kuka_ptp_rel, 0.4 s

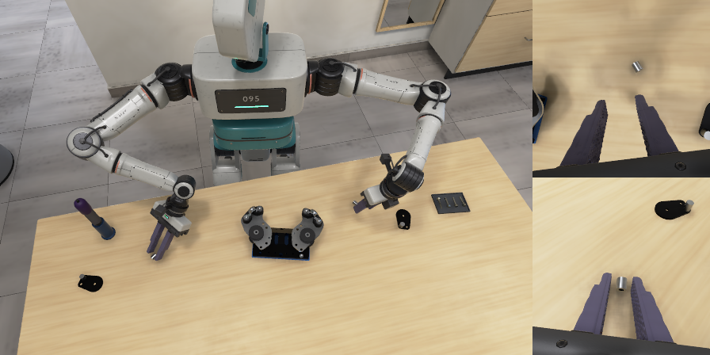R joints 82 52 -116 123 -151 93 -53, 466 -333 24, 52 -48 -71, -68 -74 0, 28. L joints 85 76 -88 106 -77 91 49, 366 352 101, -19 -19 -96, -33 94 -12, 39. Torso joints 305. Base. Camera 892 23 1114, -54 1 -84, 4 100 -1

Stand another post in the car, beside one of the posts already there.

L: PTP_REL {A1 -5.04, A2 6.17, A3 -2.50, A4 2.72, A5 0.48, A6 -5.02, A7 16.03}
